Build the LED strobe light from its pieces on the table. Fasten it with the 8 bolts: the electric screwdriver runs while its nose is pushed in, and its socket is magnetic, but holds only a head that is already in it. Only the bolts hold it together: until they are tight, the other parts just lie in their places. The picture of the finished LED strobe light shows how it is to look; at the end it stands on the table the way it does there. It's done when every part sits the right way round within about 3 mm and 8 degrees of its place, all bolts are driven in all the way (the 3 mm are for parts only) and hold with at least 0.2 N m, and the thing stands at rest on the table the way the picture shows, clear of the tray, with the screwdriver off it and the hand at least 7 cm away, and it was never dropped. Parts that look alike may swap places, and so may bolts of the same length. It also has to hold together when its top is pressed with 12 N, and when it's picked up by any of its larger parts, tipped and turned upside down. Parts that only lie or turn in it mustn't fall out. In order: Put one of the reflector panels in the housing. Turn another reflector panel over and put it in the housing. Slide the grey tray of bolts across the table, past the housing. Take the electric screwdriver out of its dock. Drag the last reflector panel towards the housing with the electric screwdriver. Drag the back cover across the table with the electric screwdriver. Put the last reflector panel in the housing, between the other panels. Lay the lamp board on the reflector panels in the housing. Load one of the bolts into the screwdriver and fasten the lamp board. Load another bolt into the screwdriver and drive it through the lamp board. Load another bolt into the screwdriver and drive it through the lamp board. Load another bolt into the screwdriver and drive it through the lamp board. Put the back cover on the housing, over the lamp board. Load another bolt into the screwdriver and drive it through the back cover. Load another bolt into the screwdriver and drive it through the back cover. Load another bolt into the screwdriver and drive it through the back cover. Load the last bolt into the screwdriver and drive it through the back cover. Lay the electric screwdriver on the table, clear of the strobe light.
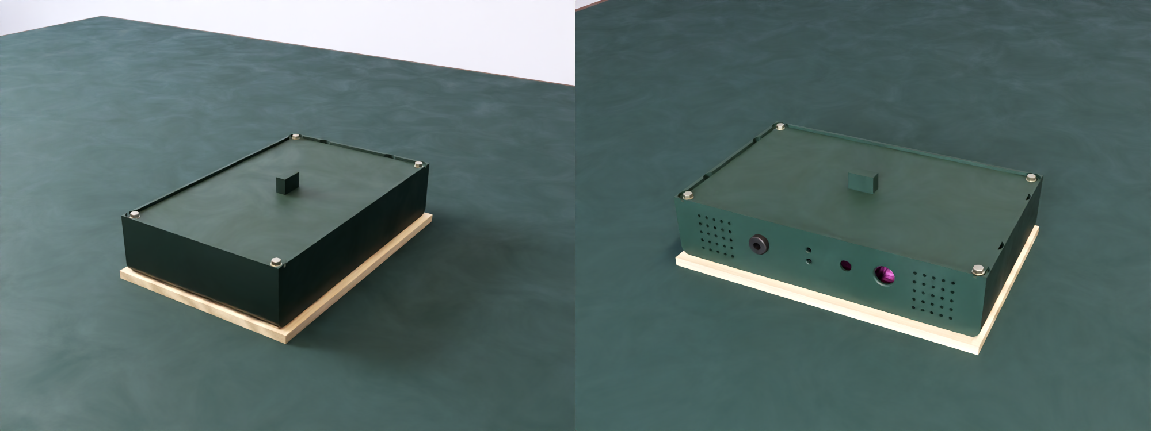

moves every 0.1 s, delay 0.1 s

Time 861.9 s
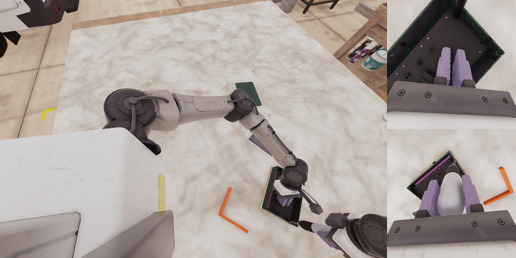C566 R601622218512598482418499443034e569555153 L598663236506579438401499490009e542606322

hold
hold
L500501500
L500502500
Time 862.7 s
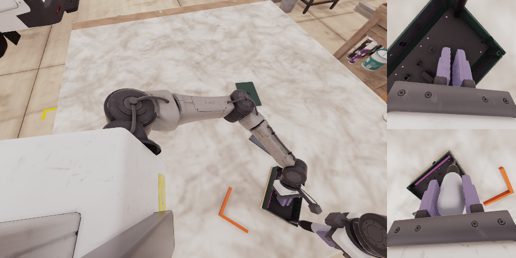C566 R601622218511598482418499443034e569555153 L598664236506579438401499490009e542607322

R500504499 L500502500
L500502500
hold
L500501500
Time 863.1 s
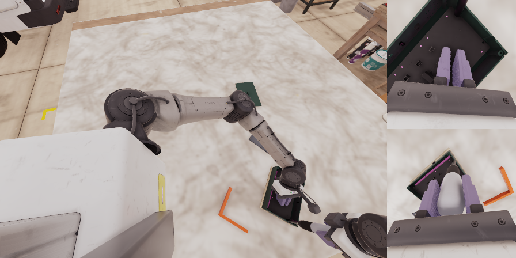C566 R601623218511598482418499443034e569555153 L598665236506579438401499490009e542607321

L500502500
hold
L500503500
R500505499
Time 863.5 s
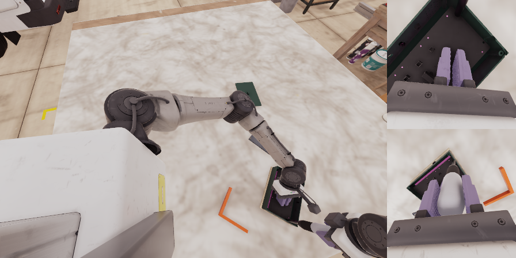C566 R601623218512598482418499443034e569555153 L598666236506578438401499490008e542607321

hold
hold
R499505499
hold
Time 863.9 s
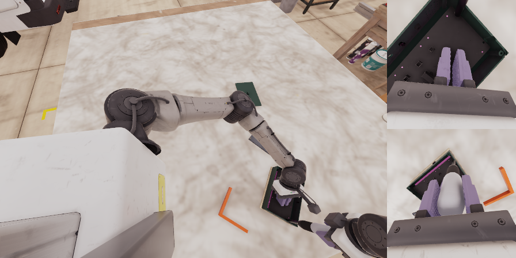C566 R601623218511598482418499443034e569555153 L598666236506578438401499490008e542608321

hold
hold
hold
hold
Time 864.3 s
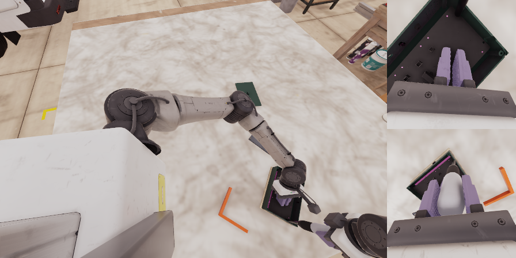C566 R601623218512598482418499443034e569555153 L598666236506578438401499490008e542607321

hold
hold
hold
hold
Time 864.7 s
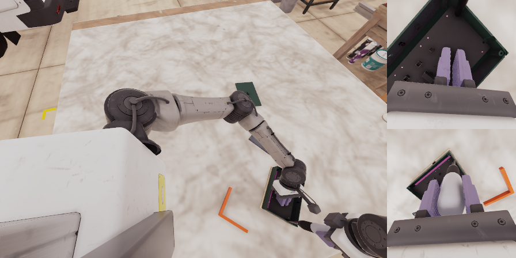C566 R601623218512598482418499443034e569555153 L598666236506578438401499490008e542607321

hold
hold
hold
hold
